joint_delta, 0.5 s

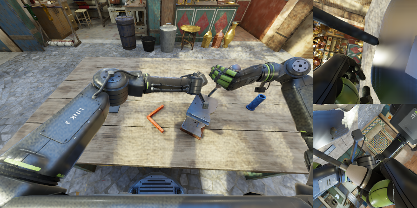R joints 35 57 -11 99 132 -77 -156, 472 -225 305, 68 73 -6, -72 64 -26, 0, tips 16 42 123, 21 49 125, 4 45 122, -12 47 122, -28 49 109. L joints 89 -13 -105 64 35 -47 38, 590 -216 139, 60 14 -79, -47 86 -21, 5, tips 18 -33 107, 18 -61 108, 7 -44 74, -10 -40 66, -21 -39 59. Torso joints 361. Base. Head 0 50. Camera 100 -3 565, 64 0 -77, 0 -100 0

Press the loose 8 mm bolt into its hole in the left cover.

R542483475464505432485500t509524489i497473485m501499499l501499500 L500500500499500500500499t500499500i500500500m500500500r500500499l500500500 B500500500
